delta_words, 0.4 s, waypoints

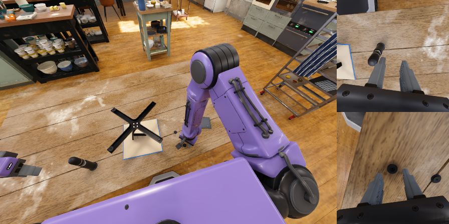R 114 713 241, 0 100 0, -84 0 55, 42. L -511 468 48, 1 100 1, -100 1 -9, 32. Base. Camera 750, 0 83 56, 100 0 0

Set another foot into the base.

R left 6 down 14 near 7 B500500500
